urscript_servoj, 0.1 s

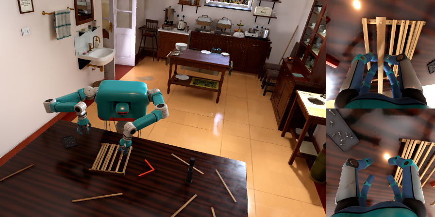R joints 56 69 -39 131 94 -99 26, 351 -260 934, -1 9 -100, 71 70 6, 50, tips 0 -32 123, 31 0 123, 0 31 123, -31 0 123. L joints 95 32 -87 70 -71 69 3, 543 43 900, 0 -24 -97, 63 -75 19, 16, tips 0 15 122, 14 0 122, 0 -15 122, -15 0 122. Torso joints 388. Base. Camera 1946 164 2069, -87 9 -49, 5 100 8
servoj([0.9745, 1.2034, -0.6789, 2.2780, 1.6346, -1.7310, 0.4621]) # right
rq_move(154) # right
set_thumb([0.000, -0.032, 0.123]) # right
set_index([0.031, 0.000, 0.123]) # right
set_middle([0.000, 0.031, 0.123]) # right
set_ring([-0.031, 0.000, 0.123]) # right
servoj([1.6552, 0.5518, -1.5103, 1.2244, -1.2442, 1.1993, 0.0486]) # left
rq_move(222) # left
set_thumb([0.000, 0.015, 0.122]) # left
set_index([0.014, 0.000, 0.122]) # left
set_middle([0.000, -0.015, 0.122]) # left
set_ring([-0.015, 0.000, 0.122]) # left
set_torso([0.388])
set_base([0.000, 0.000, 0.0000])

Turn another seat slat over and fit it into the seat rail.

servoj([1.0134, 1.1951, -0.7269, 2.2785, 1.6095, -1.7785, 0.4818]) # right
set_thumb([0.000, -0.031, 0.123]) # right
set_middle([0.000, 0.032, 0.123]) # right
servoj([1.6965, 0.4411, -1.5824, 1.1084, -1.2873, 1.2934, 0.0554]) # left
rq_move(252) # left
set_thumb([0.000, 0.001, 0.115]) # left
set_index([-0.007, -0.001, 0.109]) # left
set_middle([0.000, 0.008, 0.108]) # left
set_ring([0.009, -0.001, 0.107]) # left
set_base([0.000, 0.000, -0.0002])
